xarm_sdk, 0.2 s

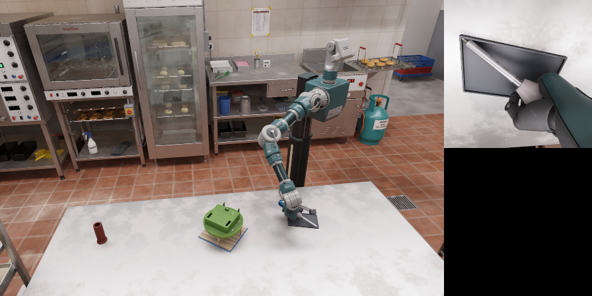R 283 -446 31, -35 87 -34, -4 -38 -92, 0, tips 35 63 103, 20 36 69, 5 35 69, -9 31 65, -22 30 63. Base. Camera 1005 -1443 1069, -70 51 -50, 60 80 -2
arm.set_servo_cartesian([282.8, -445.7, 31.3, -110.3, 9.5, 18.5])
arm.set_gripper_position(0)
arm.move_thumb(35.4, 63.0, 102.8)
arm.move_index(19.9, 36.1, 69.4)
arm.move_middle(5.4, 34.6, 69.1)
arm.move_ring(-8.8, 30.8, 64.7)
arm.move_little(-21.8, 29.8, 62.8)
base.move(0.0, 0.0, 0.0)

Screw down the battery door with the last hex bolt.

arm.set_servo_cartesian([284.5, -444.6, 30.8, -109.9, 10.6, 18.9])
arm.move_thumb(34.2, 65.3, 101.6)
arm.move_index(21.6, 46.0, 56.2)
arm.move_middle(5.4, 46.6, 59.3)
arm.move_ring(-10.3, 43.7, 54.1)
arm.move_little(-22.0, 39.6, 47.7)
